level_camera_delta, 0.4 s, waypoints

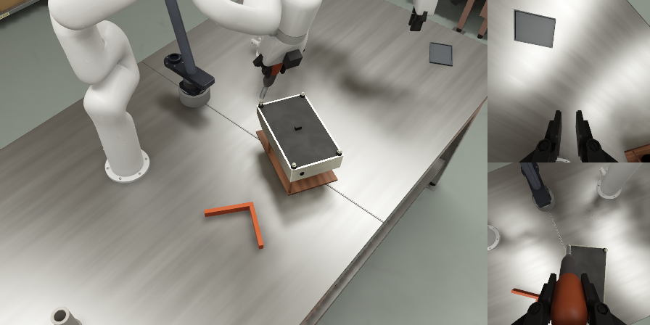R 79 757 898, -15 94 31, 91 0 43, 34. L 538 865 1242, 0 100 0, -7 0 -100, 20. Camera 1065, 0 79 62, 100 0 0

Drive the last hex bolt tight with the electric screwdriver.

R500507499501500500466 L500500500
